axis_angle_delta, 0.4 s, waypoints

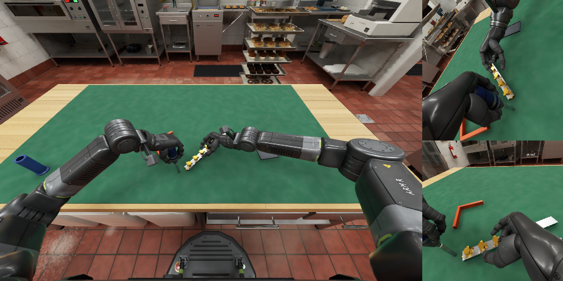R 486 35 76, -25 68 -70, 96 27 -7, 23, tips 15 20 125, 15 73 125, 6 43 74, -10 40 66, -21 39 59. L 416 147 120, 0 0 -100, -71 71 0, 26, tips 15 -24 124, 24 -64 125, 6 -65 125, -10 -41 57, -21 -41 52. Base. Head 0 46. Camera 105 1 588, 65 0 -76, 0 -100 0

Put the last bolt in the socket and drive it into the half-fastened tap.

right position: 0.0 0.0 0.0; rotation: -0.29 -0.10 0.95 0.1; thumb: 0.0 -0.1 0.0; index: 0.0 0.0 0.1; middle: 0.0 0.0 -0.1; ring: 0.0 0.0 0.0; little: 0.0 0.0 0.0
left position: 0.0 0.0 0.8; rotation: -0.64 0.61 -0.46 0.1; gripper: 1.0; thumb: 0.3 -3.4 -1.2; index: -0.3 1.7 -0.6; middle: 0.0 1.5 -0.6; ring: -0.1 -0.1 -0.1; little: 0.0 0.0 0.0
base: 0.0 0.0 0.0
